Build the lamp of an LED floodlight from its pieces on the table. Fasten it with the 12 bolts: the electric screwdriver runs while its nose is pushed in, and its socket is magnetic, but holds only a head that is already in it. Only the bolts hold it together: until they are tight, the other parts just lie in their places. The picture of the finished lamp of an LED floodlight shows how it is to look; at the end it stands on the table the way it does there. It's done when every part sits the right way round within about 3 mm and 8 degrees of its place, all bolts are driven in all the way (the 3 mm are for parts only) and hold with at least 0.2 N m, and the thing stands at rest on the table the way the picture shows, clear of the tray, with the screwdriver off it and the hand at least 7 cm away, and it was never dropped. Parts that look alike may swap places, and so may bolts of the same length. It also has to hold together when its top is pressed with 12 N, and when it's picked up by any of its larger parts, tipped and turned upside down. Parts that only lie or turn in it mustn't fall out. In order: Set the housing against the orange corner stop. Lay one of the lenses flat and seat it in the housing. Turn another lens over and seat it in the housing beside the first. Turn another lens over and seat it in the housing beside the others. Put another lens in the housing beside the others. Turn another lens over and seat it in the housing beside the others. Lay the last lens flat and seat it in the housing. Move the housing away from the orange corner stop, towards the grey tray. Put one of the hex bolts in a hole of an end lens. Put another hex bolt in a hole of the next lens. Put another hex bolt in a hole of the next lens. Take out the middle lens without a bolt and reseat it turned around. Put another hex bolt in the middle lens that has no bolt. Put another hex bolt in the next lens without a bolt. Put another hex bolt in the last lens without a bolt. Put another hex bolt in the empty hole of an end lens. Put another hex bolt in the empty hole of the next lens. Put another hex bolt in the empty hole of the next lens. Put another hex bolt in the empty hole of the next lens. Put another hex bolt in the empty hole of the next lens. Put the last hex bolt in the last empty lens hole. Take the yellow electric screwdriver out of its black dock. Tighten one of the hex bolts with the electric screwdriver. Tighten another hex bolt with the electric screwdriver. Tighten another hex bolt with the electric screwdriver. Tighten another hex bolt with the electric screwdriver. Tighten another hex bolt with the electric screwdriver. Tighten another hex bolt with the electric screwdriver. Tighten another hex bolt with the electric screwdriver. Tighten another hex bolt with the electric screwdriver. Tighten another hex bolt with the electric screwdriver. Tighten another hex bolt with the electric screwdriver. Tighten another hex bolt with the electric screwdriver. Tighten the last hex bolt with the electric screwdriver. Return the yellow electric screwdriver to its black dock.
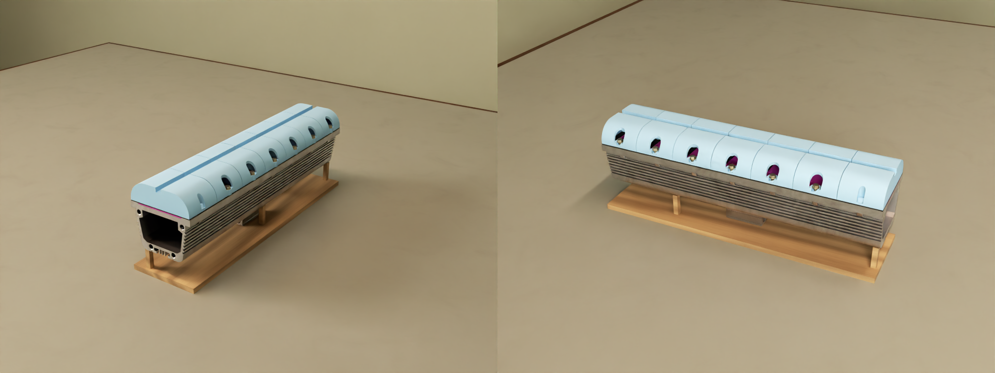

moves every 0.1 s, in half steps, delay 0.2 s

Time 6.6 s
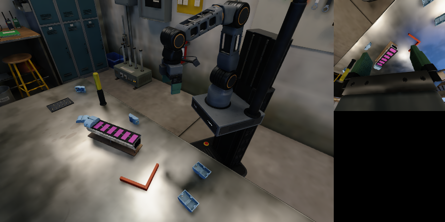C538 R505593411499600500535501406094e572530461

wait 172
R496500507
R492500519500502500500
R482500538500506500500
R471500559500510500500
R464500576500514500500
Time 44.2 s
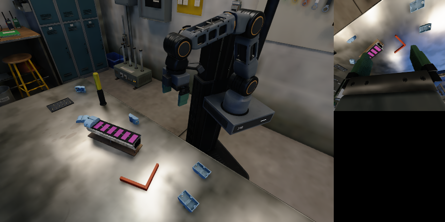C538 R514593383499600501560501420094e582534434

R509500491500496500500 B517502578
R508500493 B517502578
B517502576
R499500502 B516501571
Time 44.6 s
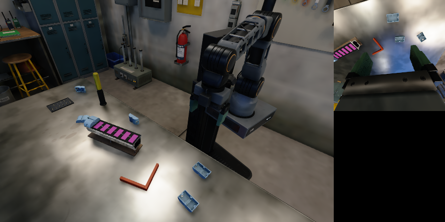C538 R542593358499600500580501439094e594534424

R491500506500502500500 B515501567
R487500506498504500500 B514501562
R486500505500504500500 B512501556
R480500509500506500500 B510501547
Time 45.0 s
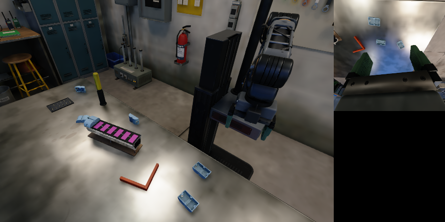C538 R568593344499600500590501456094e605534419

R472500510500508500500 B508501537
R470500509500508500500 B506501527
R467500510500508500500 B504501516
R465500512500508500500
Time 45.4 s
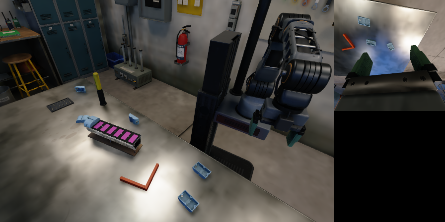C538 R579593340499600500593501462094e611534417

R467500509500508500500 B494501499
R471500508500508500500 B483501495
R473498510500506500500 B471501492
R482498507500504500500 B460501491
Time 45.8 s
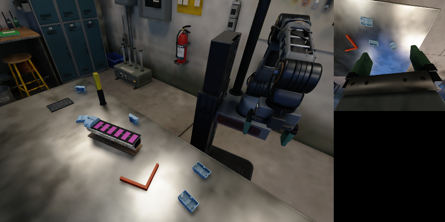C538 R569593343499600500590501456094e607534419

R490500503 B452501489
R492500502500502500500 B445501486
R490500504 B440501483
R488500504498502500500 B437501482
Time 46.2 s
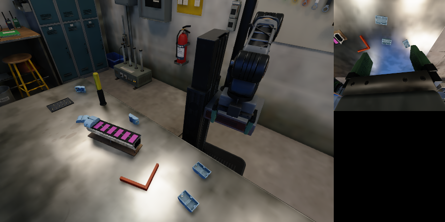C538 R544593357499600500587501450094e587535430

R494500502500502500500 B436501481
R496500502500502500500 B436501480
B440501481
B448500484
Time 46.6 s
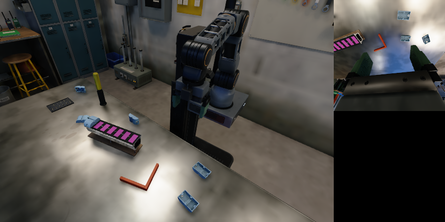C538 R513593377499600500583501444094e561535446

R508500496 B457500487
R512500495500498500500 B465500489
R510500497 B475500491
R510500495500498500500 B488500496
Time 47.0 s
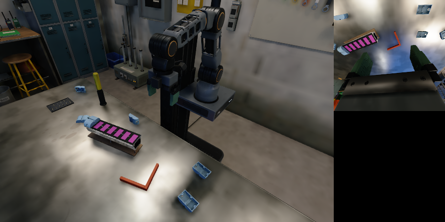C538 R494593392499600500580501440094e545535459

R515500491500496500500
R513500493
hold
hold
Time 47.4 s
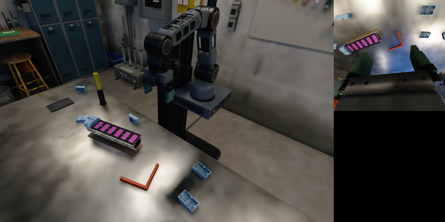C538 R494593393499600500581501442094e543534461

hold
hold
R502498498
hold
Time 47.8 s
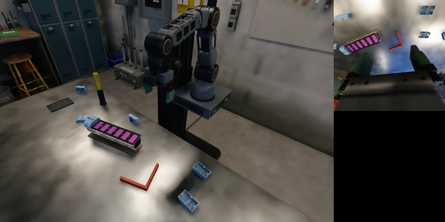C538 R493593393499600500581500441094e543534461

R502500500500498500500
hold
R500500500500502500500
hold
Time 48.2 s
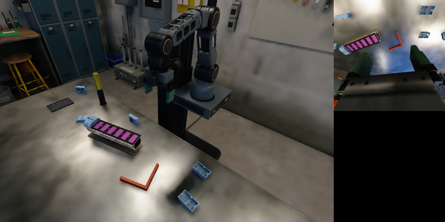C538 R493593393499600500582500442094e543534461

hold
hold
R494504501500502500500
R486510503500508500500
R473522509500516500500
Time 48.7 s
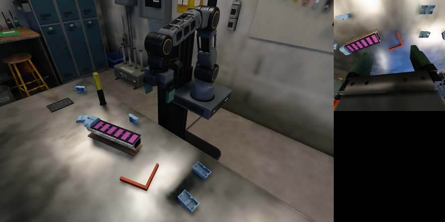C538 R493593393499600500580501441094e543534461

R461534512500524500500
R451542515500532500500
R445544517500534500500
R443546518500534500500
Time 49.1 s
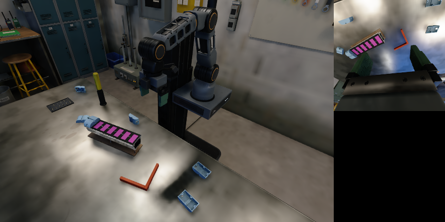C538 R485600396499600500569500427094e539536459

R443548516500536500500
R443548516500536502500
R445546517500534502500
R445546517500534500500
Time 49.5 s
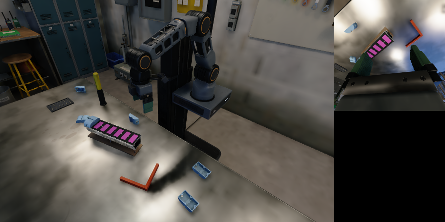C538 R472610399499600500547500412094e531540456

R443546518500534500500
R443546518500536502500
R445546517500536502500
R445546517500534500500
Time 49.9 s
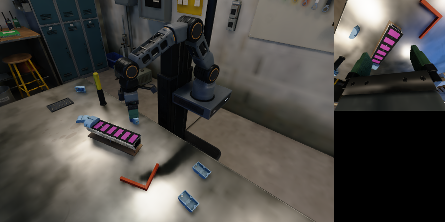C538 R460621403499600500521500402094e523545454

R443546518500534500500
R443546518500534502500
R445546517500534502500
R445546517500534500500
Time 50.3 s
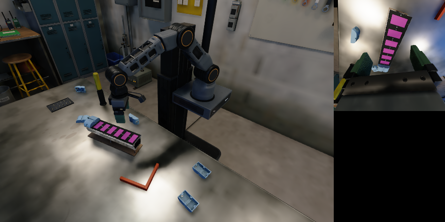C538 R447631407499600501495500400094e513553452

R443546518500536500500
R449542513498534502500
R453540513498530502500
R465530509500522500500
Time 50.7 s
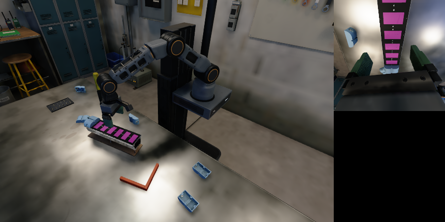C538 R435641411499600500468500405094e504563451

R476520506500514500500
R490508503500506502500
hold
R500500500500500500500
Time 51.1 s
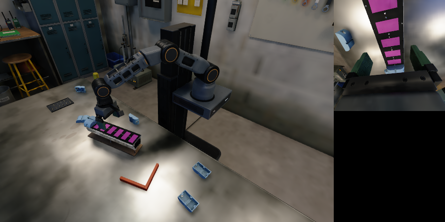C538 R429646412499600500457500410094e500569451

hold
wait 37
R500510498
R500524498
R498540496
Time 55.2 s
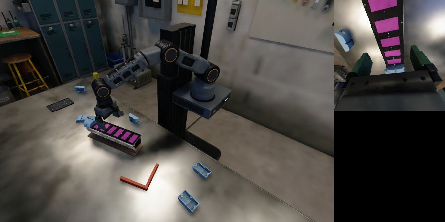C538 R429647412499600500457500410094e500569451

R497552494
R500552496
R500544498
R500534500
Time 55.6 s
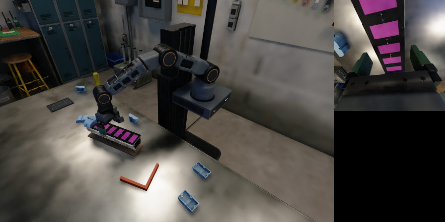C538 R429657411499600500457500410094e498574449

R500530500
R500518500
hold
hold
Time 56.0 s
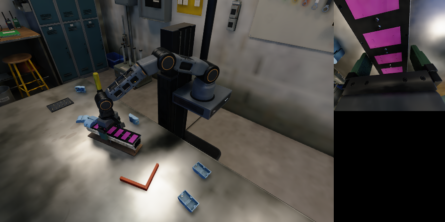C538 R429663411499600500457500410094e496577448

R500498500500500500471
hold
hold
hold
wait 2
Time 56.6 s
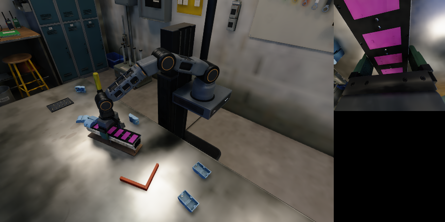C538 R429663411499600500457500410077e496577448

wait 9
R500496500
R500486498
R500474498
R500462498
